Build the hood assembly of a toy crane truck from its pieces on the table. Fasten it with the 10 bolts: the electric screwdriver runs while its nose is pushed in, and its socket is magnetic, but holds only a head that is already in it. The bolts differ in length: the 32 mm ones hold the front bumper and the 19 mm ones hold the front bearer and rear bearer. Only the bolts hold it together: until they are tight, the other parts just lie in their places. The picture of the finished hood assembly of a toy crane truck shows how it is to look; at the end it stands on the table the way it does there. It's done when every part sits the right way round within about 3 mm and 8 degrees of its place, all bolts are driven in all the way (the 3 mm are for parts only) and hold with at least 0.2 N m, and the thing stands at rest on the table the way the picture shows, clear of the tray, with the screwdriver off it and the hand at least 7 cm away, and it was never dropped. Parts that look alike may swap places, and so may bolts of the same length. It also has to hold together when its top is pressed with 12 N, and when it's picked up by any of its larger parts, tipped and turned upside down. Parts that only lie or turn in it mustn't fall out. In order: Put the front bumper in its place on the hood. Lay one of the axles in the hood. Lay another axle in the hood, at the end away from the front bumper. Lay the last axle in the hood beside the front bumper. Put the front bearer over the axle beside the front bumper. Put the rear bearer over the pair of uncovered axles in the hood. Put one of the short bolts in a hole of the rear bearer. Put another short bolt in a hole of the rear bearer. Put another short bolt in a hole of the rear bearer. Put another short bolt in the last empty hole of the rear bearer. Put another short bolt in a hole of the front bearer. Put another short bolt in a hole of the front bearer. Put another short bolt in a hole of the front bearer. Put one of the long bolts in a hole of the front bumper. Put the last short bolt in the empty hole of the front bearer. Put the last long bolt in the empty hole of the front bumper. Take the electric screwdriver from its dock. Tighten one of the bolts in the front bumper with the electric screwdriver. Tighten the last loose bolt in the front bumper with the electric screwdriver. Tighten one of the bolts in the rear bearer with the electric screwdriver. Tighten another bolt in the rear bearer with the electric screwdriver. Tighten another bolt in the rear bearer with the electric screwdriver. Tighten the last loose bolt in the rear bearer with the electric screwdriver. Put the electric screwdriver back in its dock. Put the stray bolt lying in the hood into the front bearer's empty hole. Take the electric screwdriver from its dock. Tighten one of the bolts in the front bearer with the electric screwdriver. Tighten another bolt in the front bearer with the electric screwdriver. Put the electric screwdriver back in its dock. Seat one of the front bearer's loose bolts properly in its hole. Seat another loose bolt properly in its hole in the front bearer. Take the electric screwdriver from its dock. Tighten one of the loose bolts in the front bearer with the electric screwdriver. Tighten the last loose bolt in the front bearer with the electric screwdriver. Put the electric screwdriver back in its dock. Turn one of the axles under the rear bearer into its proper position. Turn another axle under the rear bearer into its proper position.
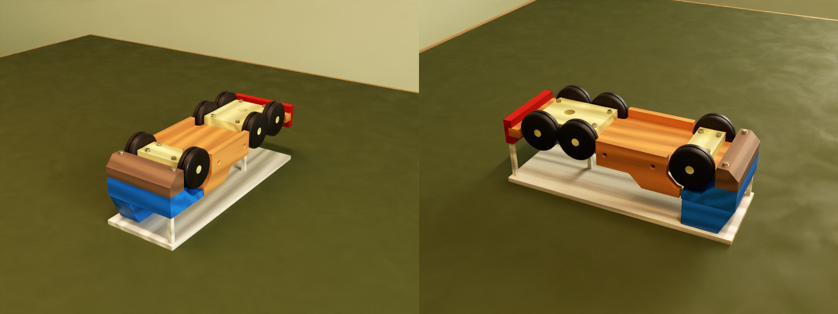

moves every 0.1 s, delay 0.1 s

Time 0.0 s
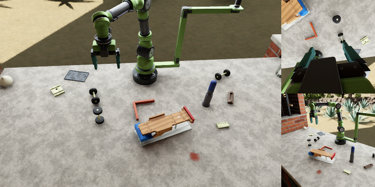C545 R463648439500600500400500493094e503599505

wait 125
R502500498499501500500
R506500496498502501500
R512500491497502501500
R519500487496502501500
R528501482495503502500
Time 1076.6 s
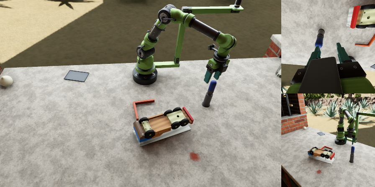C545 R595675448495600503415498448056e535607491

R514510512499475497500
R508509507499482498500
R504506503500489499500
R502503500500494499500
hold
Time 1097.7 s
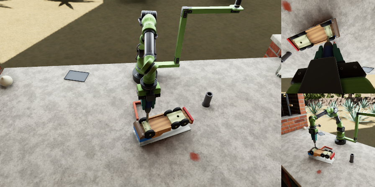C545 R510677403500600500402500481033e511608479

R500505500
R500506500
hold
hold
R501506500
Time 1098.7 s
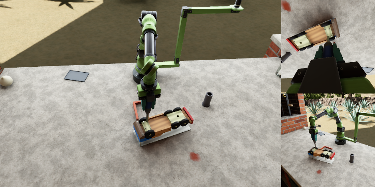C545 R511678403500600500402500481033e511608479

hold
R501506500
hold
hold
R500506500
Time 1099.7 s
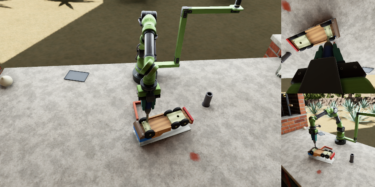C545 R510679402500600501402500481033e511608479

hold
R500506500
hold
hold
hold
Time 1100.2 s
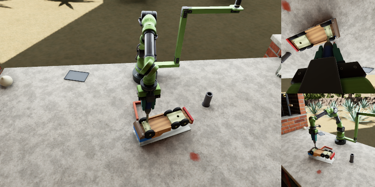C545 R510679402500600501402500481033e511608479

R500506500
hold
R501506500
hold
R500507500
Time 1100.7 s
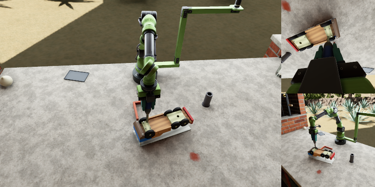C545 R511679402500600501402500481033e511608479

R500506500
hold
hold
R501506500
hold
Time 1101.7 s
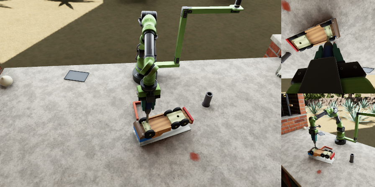C545 R510679403500600501402500481033e511608479

hold
R500506500
hold
hold
R501506500
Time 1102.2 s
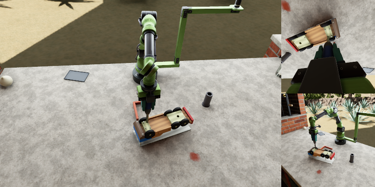C545 R510679403500600500402500481033e511608479

hold
R500506500
hold
hold
hold
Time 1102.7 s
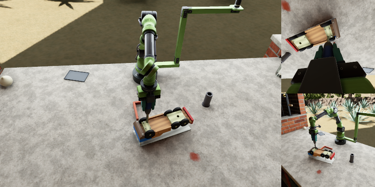C545 R511679403500600500402500481033e511608479

hold
hold
hold
hold
hold
hold
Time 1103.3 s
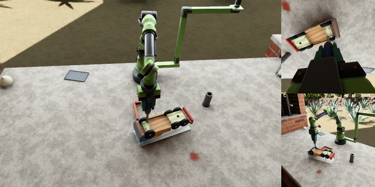C545 R511679403500600500402500481033e511608479

R500504500
R500502500
R500499500500499500500
R501497500500496500500
R501497500
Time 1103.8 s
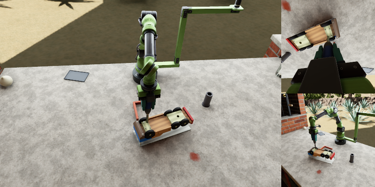C545 R511678402500600500402500478033e511608479

R500497500
R500496500499502499500
R500495500500505500500
R501495500500503500500
R500497500500498500500
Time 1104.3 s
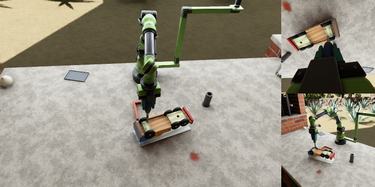C545 R511677403500600500402500481033e511608479

R500497500500496500500
hold
R500499500
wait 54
R500496500
R501492498500502500500
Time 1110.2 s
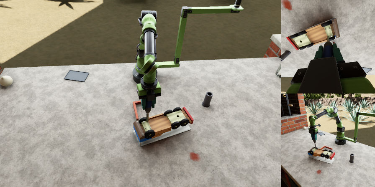C545 R511677403500600500402500478033e511607479

R504491492
R506492485500502500500
R508495480
R508499479
R505504486
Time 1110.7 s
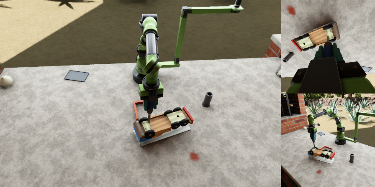C545 R513673396500600501402500481033e512612472

R502505494
R501503499
R500501500
hold
hold
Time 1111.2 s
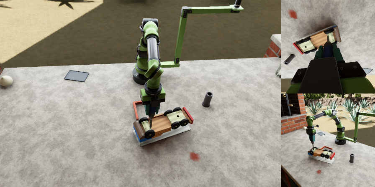C545 R514675393500600500402500481033e513613471

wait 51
R500502500
R499504500
R499506500
R500506500
R500508500
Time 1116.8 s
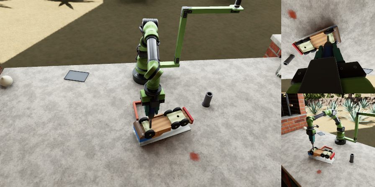C545 R514677393500600500402500481033e512613471

hold
hold
hold
R500506500
hold
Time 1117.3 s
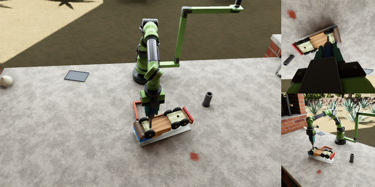C545 R514677393500600500402500481033e512613471

hold
R500505500
R500506500
hold
hold
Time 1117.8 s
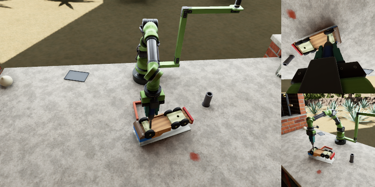C545 R514678393500600500402500481033e512613471

R500506500
hold
hold
R500506500
hold
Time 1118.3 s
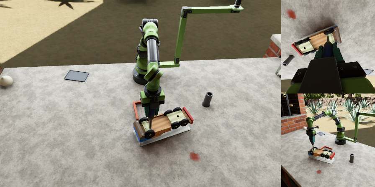C545 R514678393500600500402500481033e512613471

hold
R500506500
hold
hold
R500506500
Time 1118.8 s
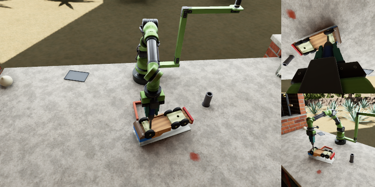C545 R514678393500600500402500481033e512613470

hold
R500506500
hold
R500506500
hold
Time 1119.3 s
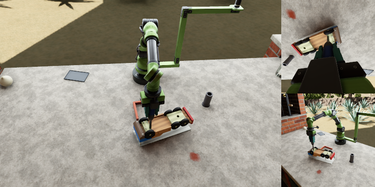C545 R514679393500600500402500481033e512613470

R500506500
hold
R500507500
hold
R500506500
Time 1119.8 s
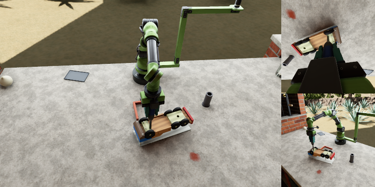C545 R514679393500600500402500481033e512613470

hold
R500506500
R500507500
hold
hold
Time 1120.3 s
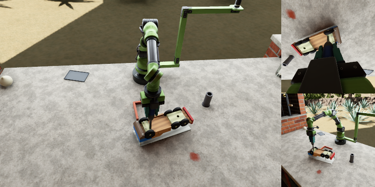C545 R514679393500600500402500481033e512613470

hold
hold
hold
hold
R500507500
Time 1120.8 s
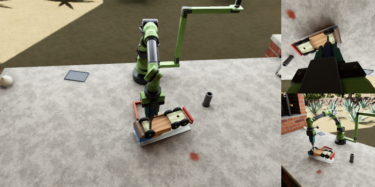C545 R514679393500600500402500481033e512613470

hold
hold
hold
R500506500
hold
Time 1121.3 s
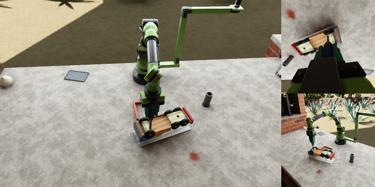C545 R514679393500600500402500481033e512613470

R500506500
hold
R500506500
hold
R500507500
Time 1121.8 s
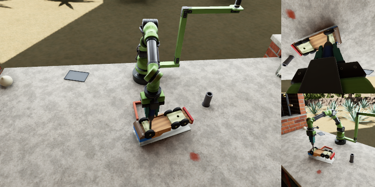C545 R514679393500600500402500481033e512613470

hold
hold
R500506500
hold
hold
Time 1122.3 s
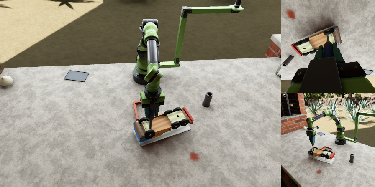C545 R514679393500600500402500481033e512613470

hold
hold
hold
hold
hold
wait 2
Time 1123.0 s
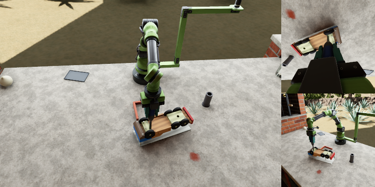C545 R514679393500600500402500481033e512613470

hold
hold
hold
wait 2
R500505500
R500502500
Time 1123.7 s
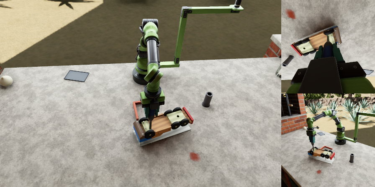C545 R514679393500600500402500481033e512613470

R500499500500499500500
R500498500500497500500
R500498500500496500500
R500497499500498500500
R500496500500502500500
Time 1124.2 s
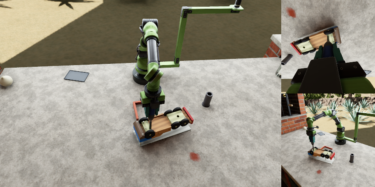C545 R514678393500600501403500477033e512613470

R500495500500505500500
R500496500
R500497500500498500500
R500498500500496500500
hold
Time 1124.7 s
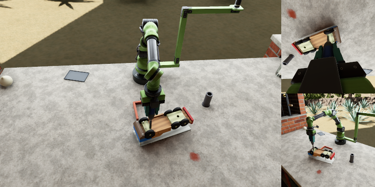C545 R514677393500600500402500478033e512613470

hold
hold
hold
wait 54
R500497500
R500492500
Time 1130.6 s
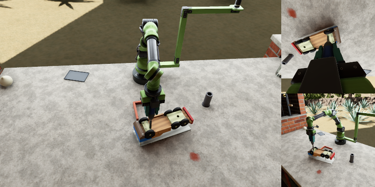C545 R514677393500600500402500478033e512613470

R503488502500498500500
R508485504500496500500
R520488510500493500500
R533493516500491500500
R542498521500490500500
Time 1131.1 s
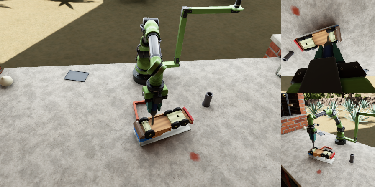C545 R520671396500600500404500470033e515611474

R544500523500490500500
R544500524500490500500
R544499525500491500500
R544499526500492500500
R544499527501491500500
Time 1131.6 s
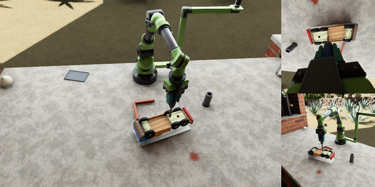C545 R544671409500600500411500454033e520606483

R543500528501491500500
R543500529500492500500
R542500529500492499500
R542500529500491499500
R541501530500491500500
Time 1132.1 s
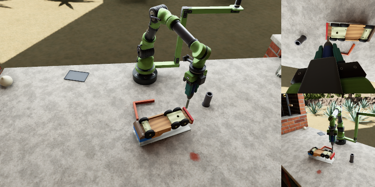C545 R564672422500600500419500442033e524605488

R541501531500492500500
R540501532500491500500
R539501533501491500500
R538501533501491500500
R537502533500490500500
